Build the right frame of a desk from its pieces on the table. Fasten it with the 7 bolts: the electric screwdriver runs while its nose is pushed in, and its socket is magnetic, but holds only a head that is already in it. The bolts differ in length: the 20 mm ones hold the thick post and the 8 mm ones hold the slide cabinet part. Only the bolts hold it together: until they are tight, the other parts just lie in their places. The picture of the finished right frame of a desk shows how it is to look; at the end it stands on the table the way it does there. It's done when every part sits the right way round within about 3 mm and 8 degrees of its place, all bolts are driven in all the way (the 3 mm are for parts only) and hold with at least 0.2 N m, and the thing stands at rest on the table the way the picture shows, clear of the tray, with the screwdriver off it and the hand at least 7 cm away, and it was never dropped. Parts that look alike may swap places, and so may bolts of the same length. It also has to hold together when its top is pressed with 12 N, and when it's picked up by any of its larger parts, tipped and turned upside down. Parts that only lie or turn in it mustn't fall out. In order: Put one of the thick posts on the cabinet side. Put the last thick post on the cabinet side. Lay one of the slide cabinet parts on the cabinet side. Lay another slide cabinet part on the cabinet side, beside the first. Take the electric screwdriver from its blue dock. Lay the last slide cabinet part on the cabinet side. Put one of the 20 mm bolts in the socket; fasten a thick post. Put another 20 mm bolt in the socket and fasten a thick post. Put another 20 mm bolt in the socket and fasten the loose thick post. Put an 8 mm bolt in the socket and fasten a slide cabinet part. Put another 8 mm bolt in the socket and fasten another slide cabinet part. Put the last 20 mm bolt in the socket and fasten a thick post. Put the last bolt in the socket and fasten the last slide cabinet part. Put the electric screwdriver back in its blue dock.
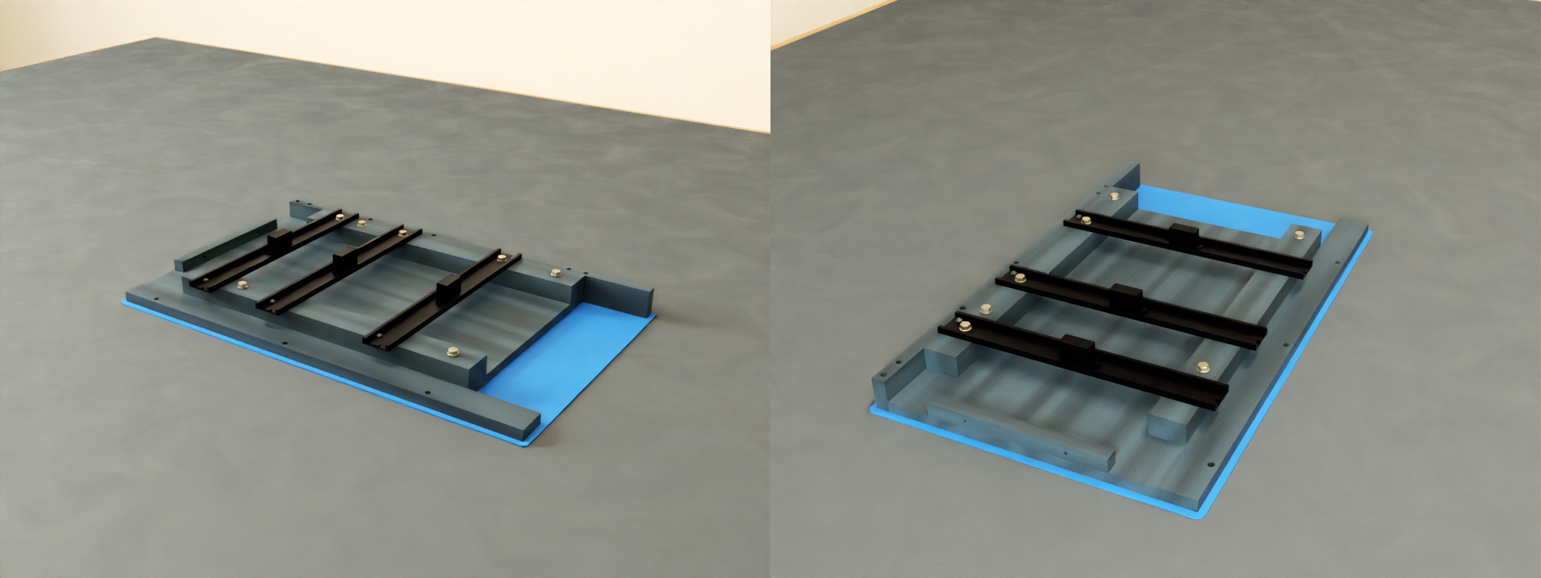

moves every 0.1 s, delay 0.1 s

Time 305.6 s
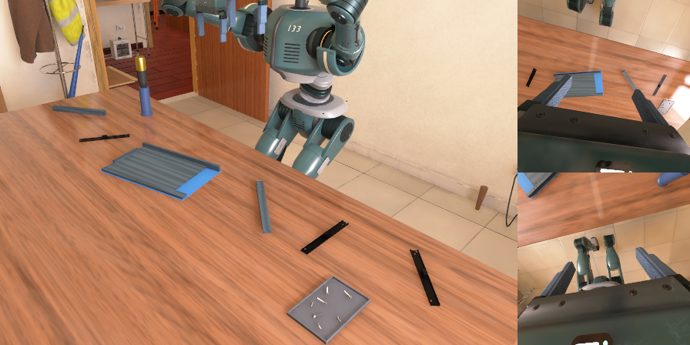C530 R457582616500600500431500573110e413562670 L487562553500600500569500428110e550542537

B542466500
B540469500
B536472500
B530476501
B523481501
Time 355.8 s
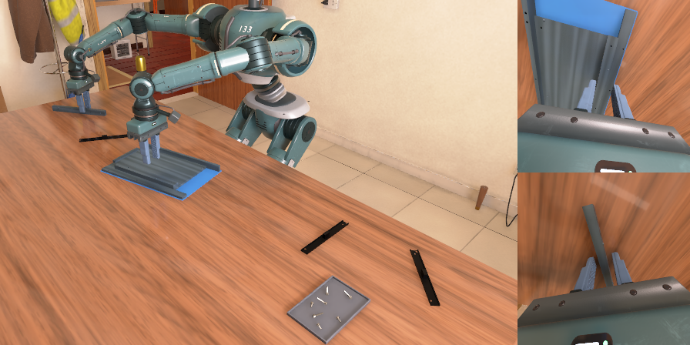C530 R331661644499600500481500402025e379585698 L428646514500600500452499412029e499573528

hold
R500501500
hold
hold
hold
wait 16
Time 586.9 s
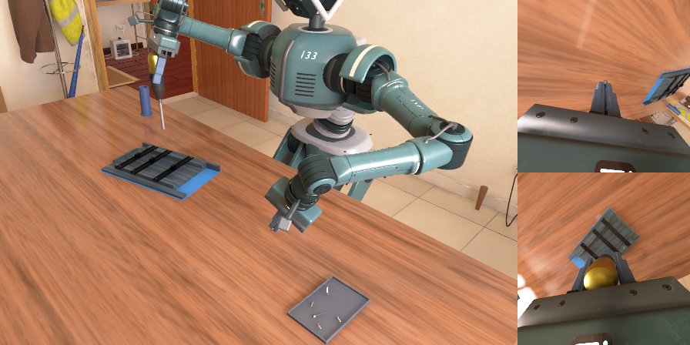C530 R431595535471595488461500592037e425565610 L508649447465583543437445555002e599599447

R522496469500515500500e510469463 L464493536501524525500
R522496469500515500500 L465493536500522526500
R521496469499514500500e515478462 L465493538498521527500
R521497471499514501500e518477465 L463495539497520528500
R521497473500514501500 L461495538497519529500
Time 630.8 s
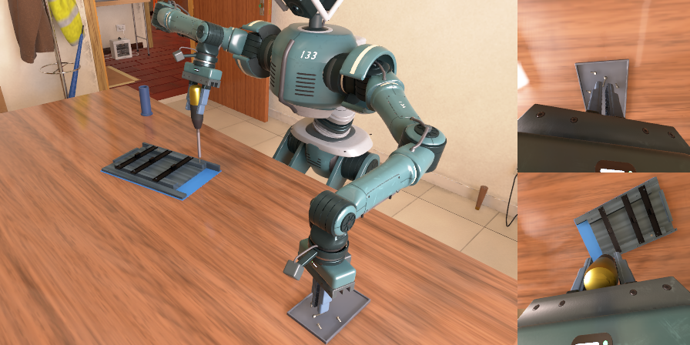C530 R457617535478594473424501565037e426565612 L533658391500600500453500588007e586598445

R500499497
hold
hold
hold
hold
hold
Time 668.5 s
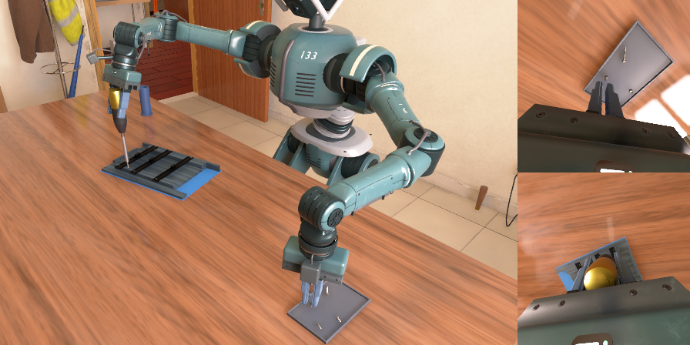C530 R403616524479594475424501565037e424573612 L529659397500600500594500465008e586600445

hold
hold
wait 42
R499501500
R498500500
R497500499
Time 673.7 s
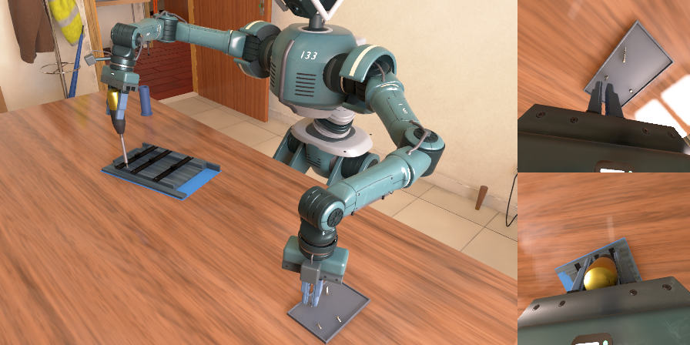C530 R403617524479595475424500565037e424573611 L529659397500600500594500465008e586600445

R503499501
hold
hold
hold
hold
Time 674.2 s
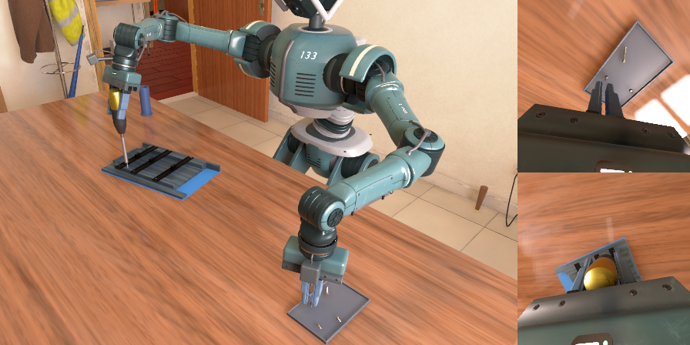C530 R403617524478594475424500565037e424573612 L529659397500600500594500465008e586600445

hold
hold
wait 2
R500500501
R500502501
R500505500
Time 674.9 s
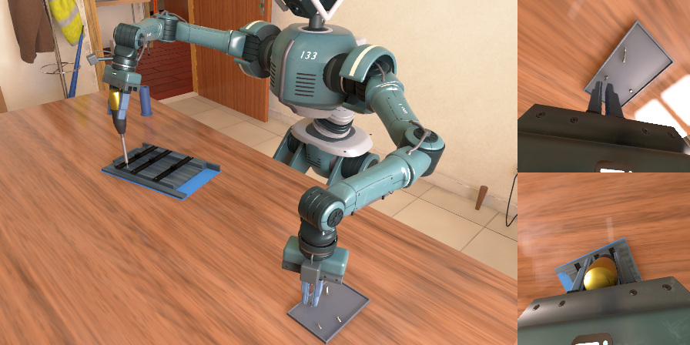C530 R403617524478594475424500565037e424573612 L529659397500600500594500465008e586600445

R500506500
R501505500500500500500
R500505501
R500506501
R500506500
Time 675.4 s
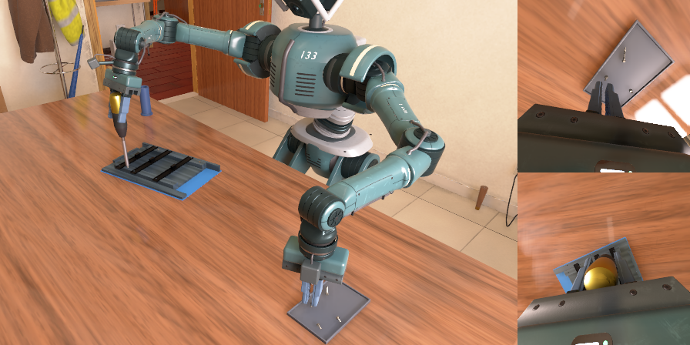C530 R403620524479594474424500565037e424574612 L529659397500600500594500465008e586600445

R500506500
hold
hold
R499506500
hold
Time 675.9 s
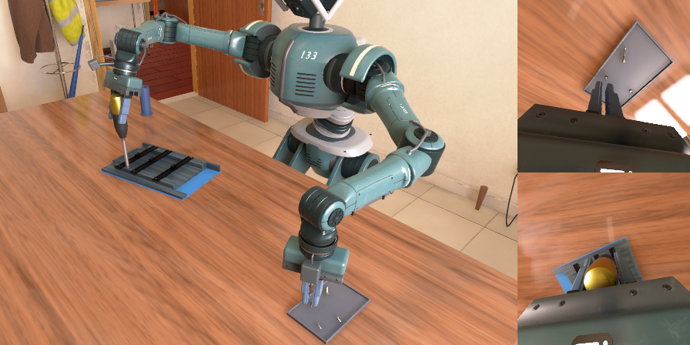C530 R403620524478594475424500565037e424575612 L529659397500600500594500465008e586600445

R499506501
hold
hold
R500506500
hold
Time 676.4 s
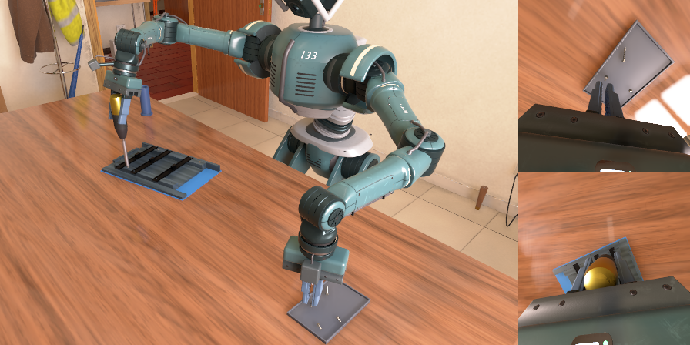C530 R403620524479594474424500565037e424575612 L529659397500600500594500465008e586600445

hold
Re497524498
R499506500
hold
hold
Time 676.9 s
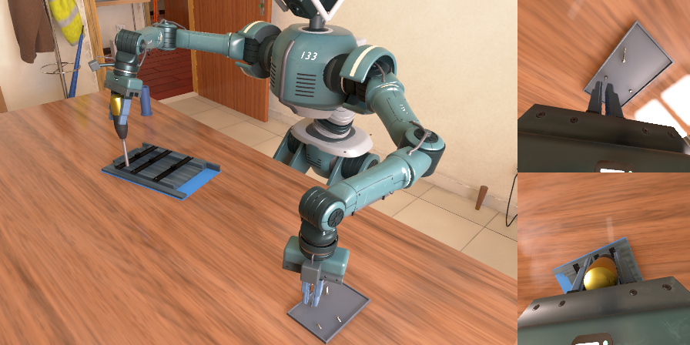C530 R403621524478594475424500565037e423580612 L529659397500600500594500465008e586601445

hold
R499507501
hold
hold
R500506500
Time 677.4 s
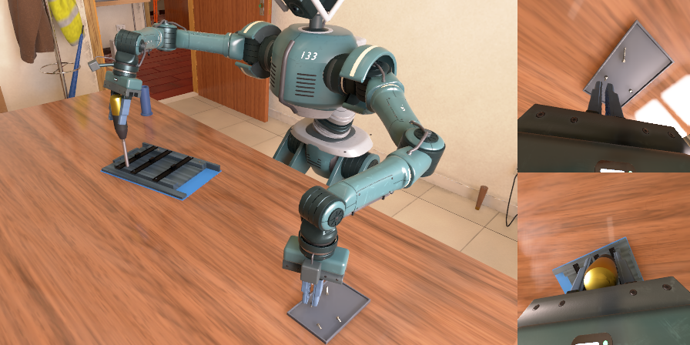C530 R403621524479594474424500565037e423581612 L529659397499600500594500465008e586601445

hold
R500507500
hold
hold
hold
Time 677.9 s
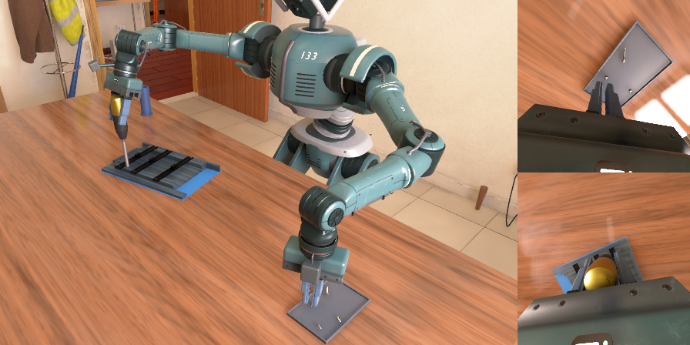C530 R403621524478594475424500565037e423581612 L529659397500600500594500465008e586601445

hold
R499507500
hold
hold
hold
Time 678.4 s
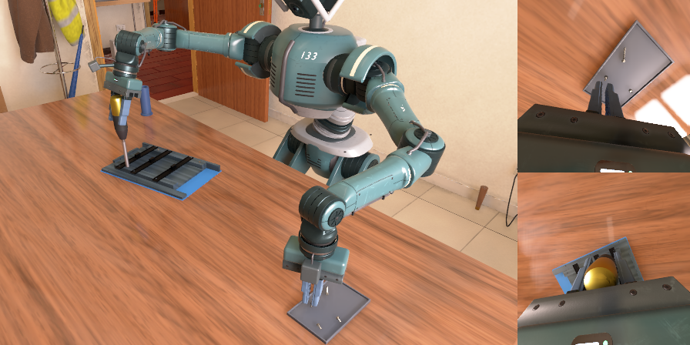C530 R403621524478594475424500565037e423581612 L529659397500600500594500465008e586601445

hold
hold
R500507501
hold
R499507500
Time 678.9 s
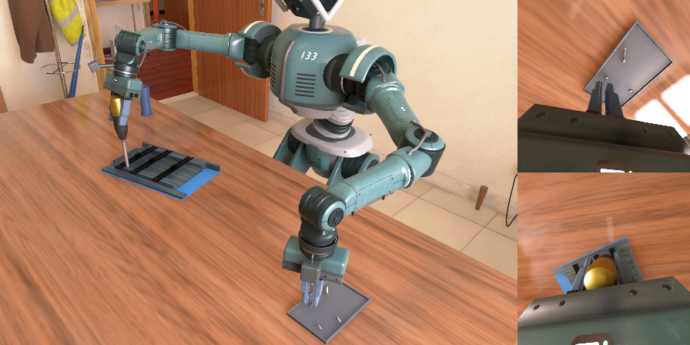C530 R404621524478594474424500565037e423581612 L529659397499600500594500465008e586601445

R499507500
hold
hold
hold
hold
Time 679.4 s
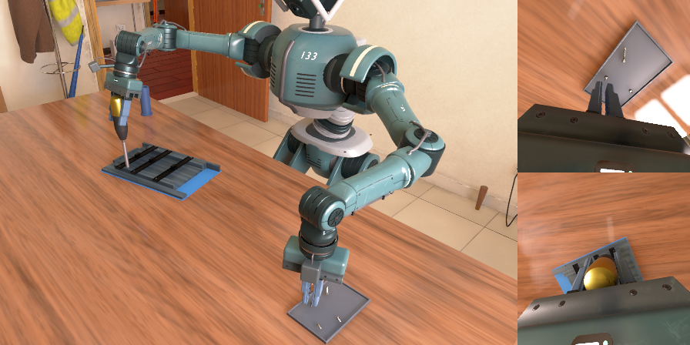C530 R403622524478594475424500565037e423581612 L529659397500600500594500465008e586601445

hold
R499507500 L500502500
L500505500
L500508499
L499509499500500499500
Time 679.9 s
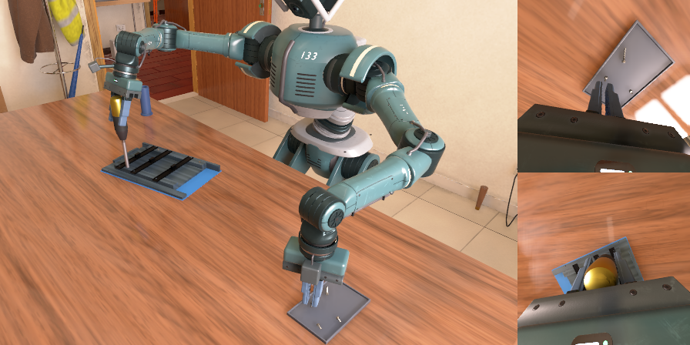C530 R403622524479594475424500565037e423581612 L529660397499600500594500465008e586601445

L499509499
L499508500
L500507500
R500507501 L500505500
hold
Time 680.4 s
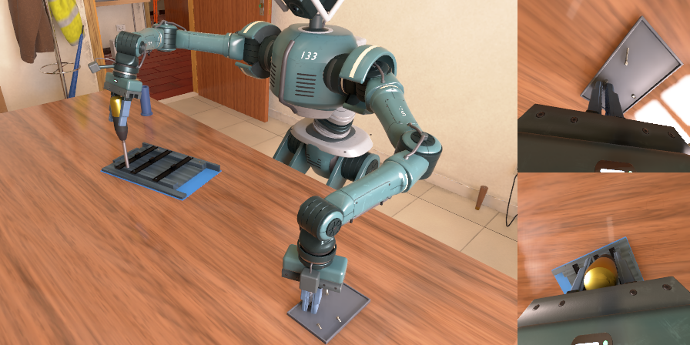C530 R403622524479594475424500565037e423581612 L529664396500600500594500465008e585603445

hold
L500503500500500500492
R499507500
hold
hold
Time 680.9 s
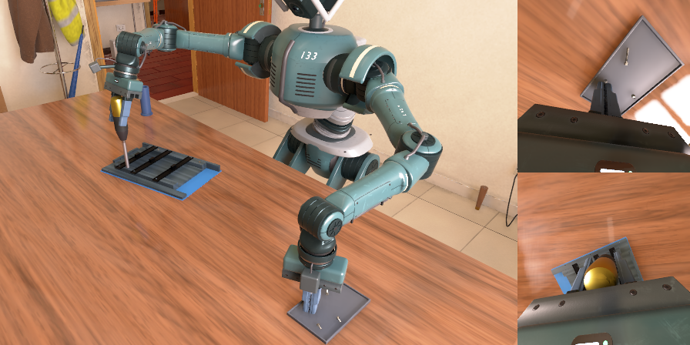C530 R404622524478594474424500565037e423581612 L529664396500600500594500465002e585603445

hold
hold
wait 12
R499505500 L500502500
R500503500 L500499500
R500499500 L500489500
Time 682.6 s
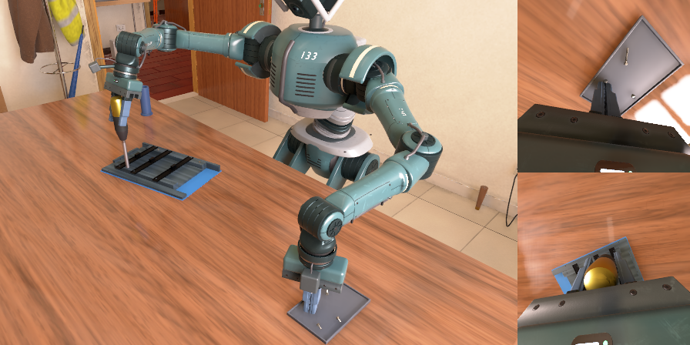C530 R403622524478594475424500565037e423581612 L529664396500600500594500465002e586602445

R499495501 L499478500
R499495501 L499475500
R499493501 L500477500
R500492500 L501485500
hold
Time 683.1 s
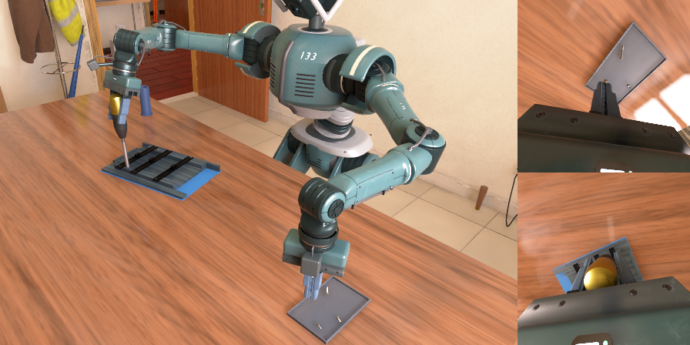C530 R403619524479594475424500565037e423580612 L529653396500600500594500465002e586599445

R501499500
hold
hold
hold
hold
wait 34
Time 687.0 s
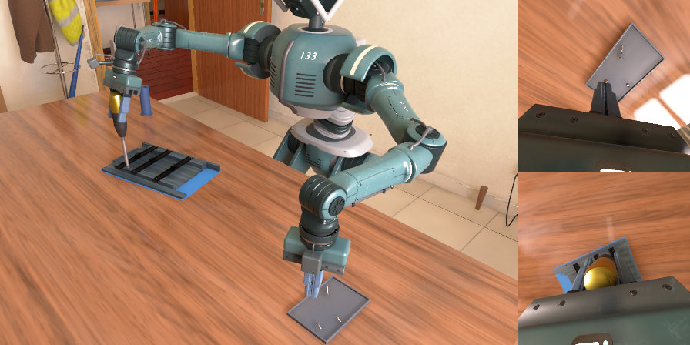C530 R403619524478594475424500565037e423580612 L529653396500600500594500465002e586599445

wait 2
L499500501
R501495500500501500500 L496500506502499501500
R502491499500503500500 L492500513504497502500
R504485498500505500500 L484498524506494504500
R506480498500506500500 L477497535509491507500
R509473498500508500500 L472496541512489508500
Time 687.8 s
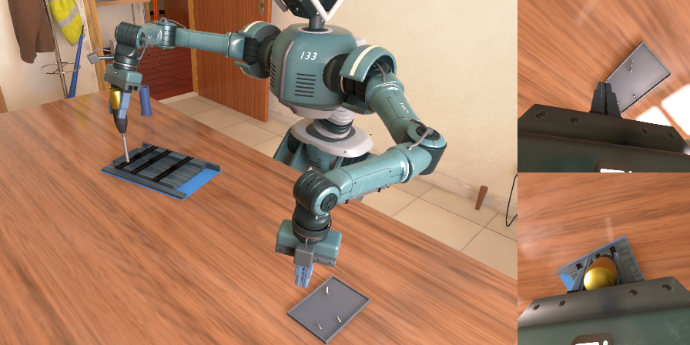C530 R405614523477594477429500570037e423577610 L522652407493599509596509474002e587600445

R511469497499510500500 L469495543513489508500
R512468496499511500500 L466495545514489507500
R513470496500512499500 L465493546514488507500
R517475495500512499500 L465492546515488507500
R522482494500513500500 L467493546515489506500
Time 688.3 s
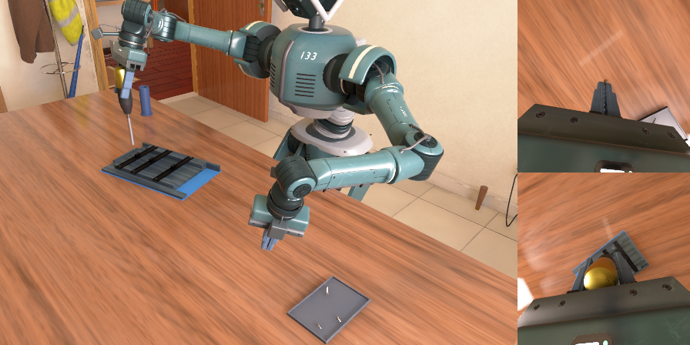C530 R412598521473595481445501584037e424570603 L504649432476592530597525501002e585604446

R526487492500514500500 L468495546516490506500e495507502
R529490490501515500500 L470497545516490505500
R531494489501515500500e508483478 L470497543516490505500
R534496488500516499500e511477480 L468497543516490504500
R534496489500516500500e514473481 L469495542516491504500
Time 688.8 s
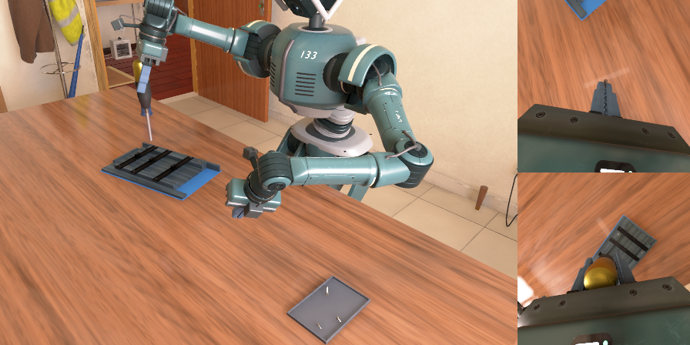C530 R428594515469595491471500596037e428560591 L486646457461577550592528528002e581610447

R533495489500515500500e516475479 L469494543517491504500
R533496489500514500500e518476479 L468494544517491503500
R531497490500514500500 L467494545517492502500
R526497491499512501500 L469494545518493502500
R519498492499509501500e511491485 L470494544518494502500
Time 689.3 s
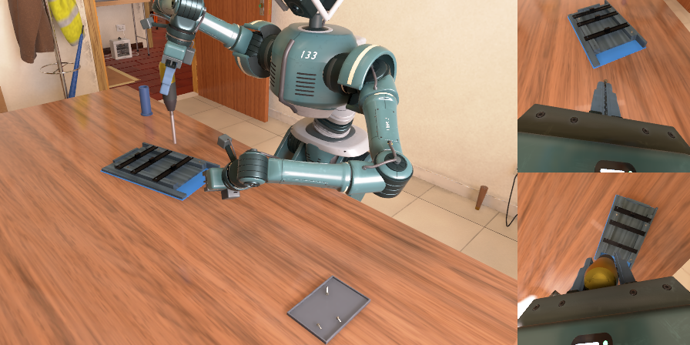C530 R445592509467594499498500600037e436550579 L469643482449556566585519550002e572619451

R513499495500506500500 L470494543518494502500
R508499497500504500500e508492495 L470494541518494502500
R503498499 L472494537517495501500
R502498500 L475494533514496501500
L483495524510498501500
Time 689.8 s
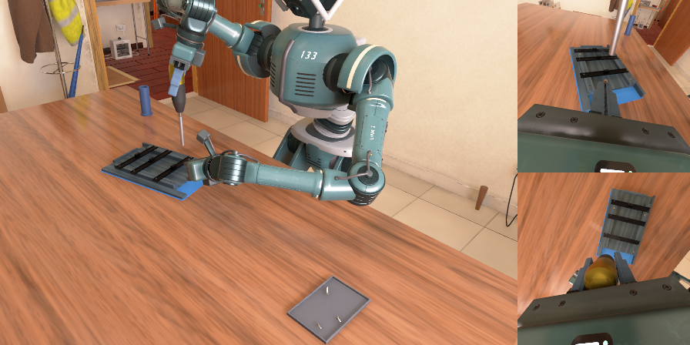C530 R449592507466594501505501600037e440547577 L453639503442532575579502561002e561629458

R500499500 L490497515506499501500
L496498506503499500500
L499499502
hold
hold
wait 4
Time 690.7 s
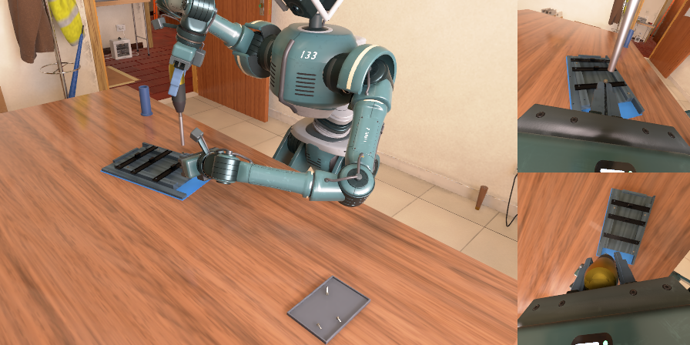C530 R449592507466594501505501600037e440547577 L451638507441527576578499562002e559630460

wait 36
R500500500
R500505499
R499509498
R499510499
R500507501
R500504501
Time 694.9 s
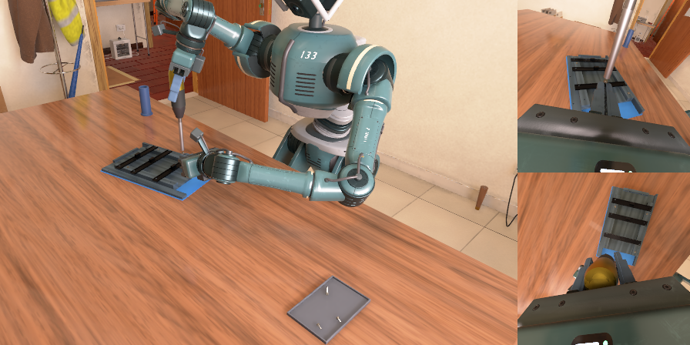C530 R448596507466594501505501600037e439549576 L451638507441527576578499562002e559630460

R500502499
hold
R501500499
R502500500
R502500501
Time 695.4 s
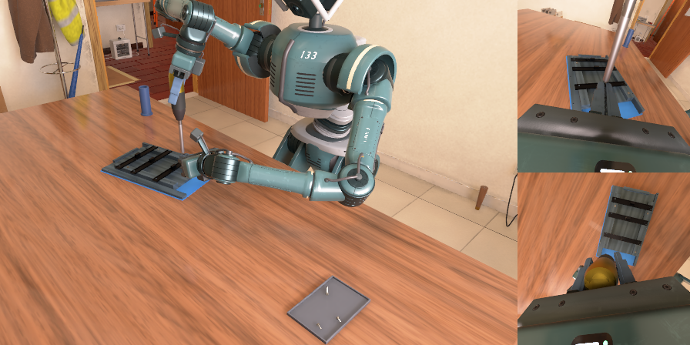C530 R448597507466594501505500600037e439549576 L451639507441528576578499562002e559630460

R501499502
R499499502
hold
R499500499501498500500
R500500498501492500500
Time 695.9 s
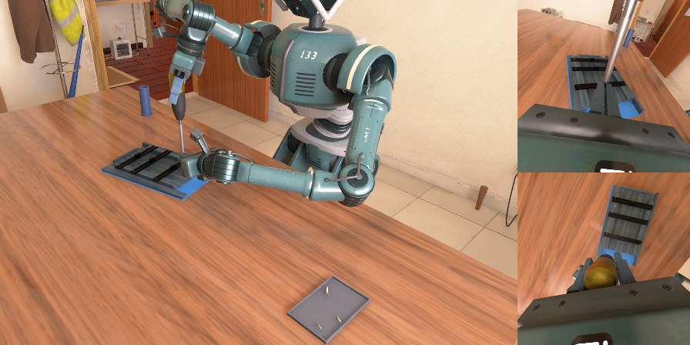C530 R448597507467594500503501600037e438549577 L451639507441528576578499562002e559630460

R501500498500484500500
R501500498500475500500
R501500497500468500500
R501500497500467500500e490506515
R501500497500466500500
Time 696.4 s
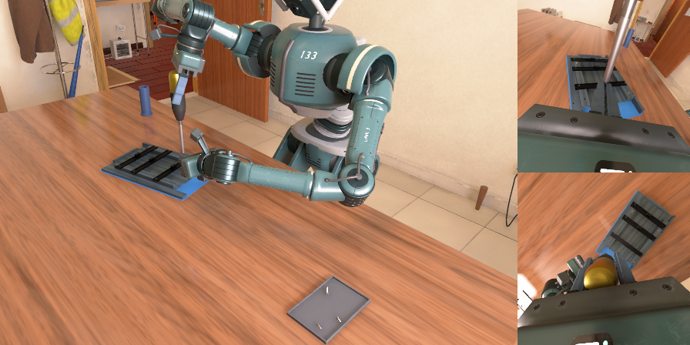C530 R449597505470594484457501590037e434552582 L451639507441528576578499562002e559630460

R502500497501466500500
R503500497500467500500
R503499497500467500500
R503499498500468500500
R503499498500473500500
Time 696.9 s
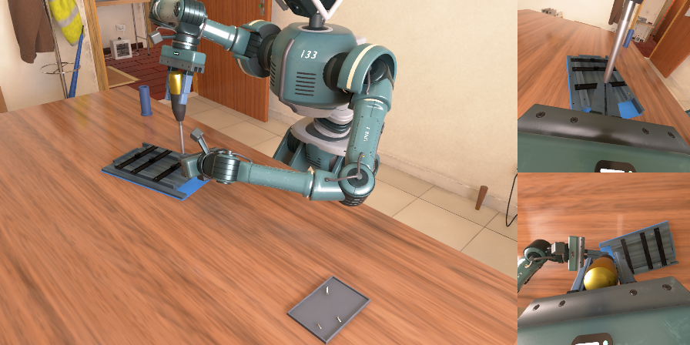C530 R450598504485594470411501546037e429559589 L451638507441527576578499562001e559630460

R502499499500479500500
R501500500500491500500e499501504
R500500501500502500500
R500499501500507500500
R500500501500509500500
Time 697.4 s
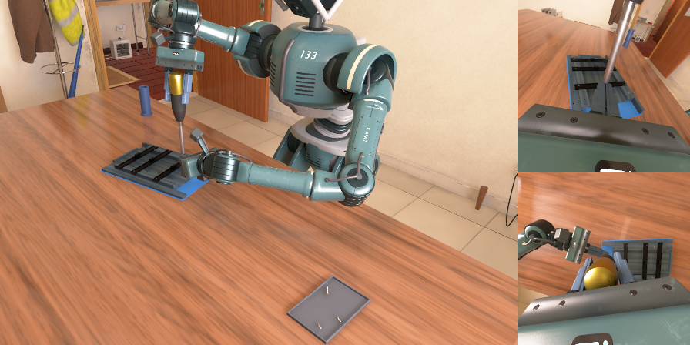C530 R451598504489594468406501534037e429560590 L451638507441527576578499562001e559630460

R500500501500509500500
R500499500500506500500
R501499500500501500500
R501500500500497500500 L500499500
R501500500500497499500
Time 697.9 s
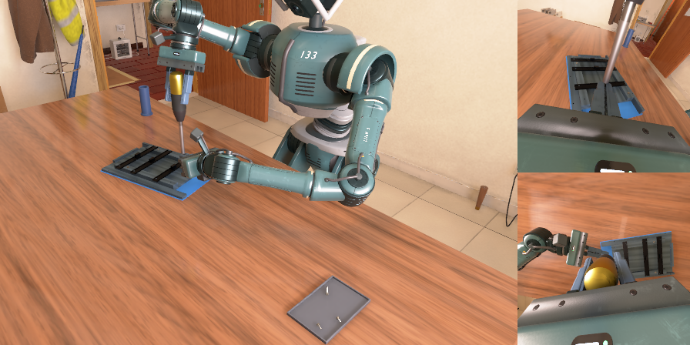C530 R451598504486594469409500541037e429559589 L451639507441528576578499562002e559630460

hold
hold
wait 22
L500500500500500500515
L500500500500500500510
R500500500
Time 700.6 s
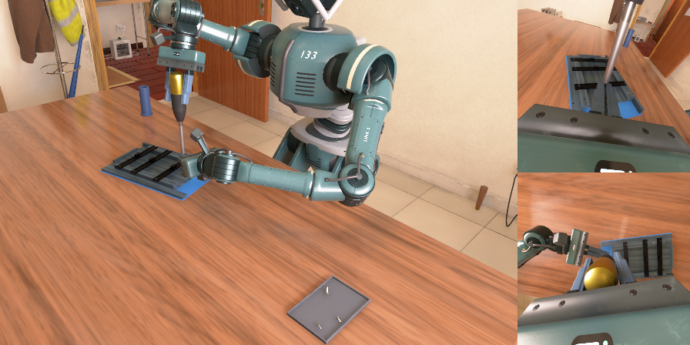C530 R451598504487594469408501540037e429559589 L451638507441528576578499562009e559630460

hold
hold
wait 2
L502500499
L505501496
R500498500 L509502491
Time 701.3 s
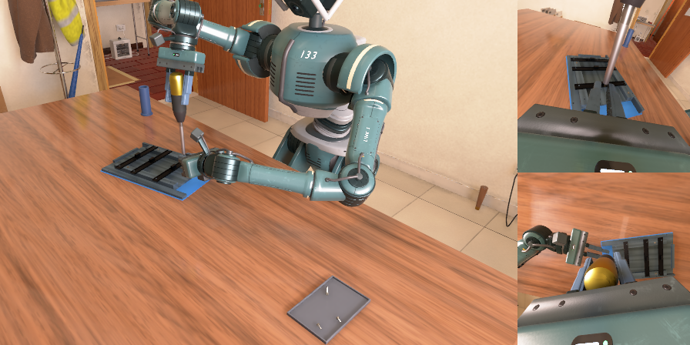C530 R451598504488594469408501540037e429559590 L452639506441528576578499562012e560630460

L513503484498500499503
R500498501 L519503474496500496500
R499498502 L524504466494500494500
R497498506 L528505462492499493495
R494499511500502500500 L530506458490499491500
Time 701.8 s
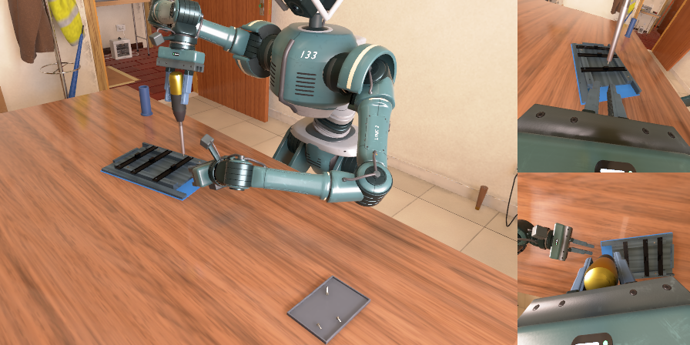C530 R450598505488594469408501540037e428559591 L463641491443539572578498563012e570625454

R490500516500503500500 L529505457490500490500
R486502521501503500500 L529504456490500490500
R482505526501504500500 L530504456489499490500
R479506529500505500500 L531505457489499490500
R477507531500506500500e497508535 L532505454489499489500
